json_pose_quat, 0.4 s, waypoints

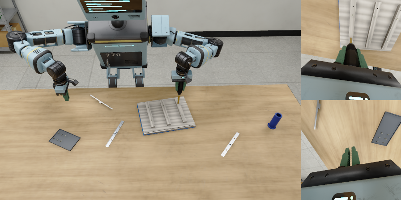R 416 -304 913, 0 0 -100, 100 -2 0, 7. L 373 351 922, 0 1 -100, -1 -100 -1, 29. Base. Camera 1349 127 1871, -68 3 -73, 5 100 0
{"right": {"position": [0.416, -0.304, 0.913], "rotation": [0.002, 0.715, 0.699, 0.000], "gripper": 0.007}, "left": {"position": [0.373, 0.351, 0.922], "rotation": [0.003, -1.000, 0.004, -0.001], "gripper": 0.029}, "base": [0.000, 0.000, 0.000]}

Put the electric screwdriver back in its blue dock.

{"right": {"gripper": 0.008}, "left": {"position": [0.374, 0.350, 0.939], "rotation": [0.003, -1.000, 0.005, 0.000], "gripper": 0.000}}
